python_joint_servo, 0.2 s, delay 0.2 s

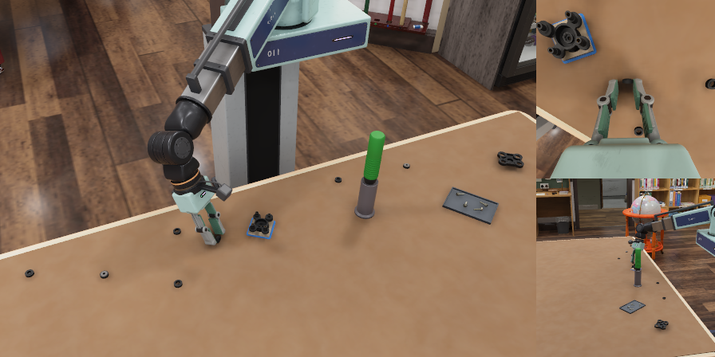R joints 49 72 58 68 24 -71 -95, 486 -363 19, 29 24 -93, 62 -78 0, 25. Torso joints 685. Base. Camera 1267 -572 879, -69 30 -66, 40 92 0
arm.servo_j([0.849, 1.248, 0.058, 0.068, 0.415, -1.247, -1.652])
arm.gripper.move(0.025)
torso.move(0.685)
base.move(0.000, 0.000, 0.000)

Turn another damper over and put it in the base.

arm.servo_j([0.805, 1.266, 0.058, 0.068, 0.302, -1.250, -1.566])
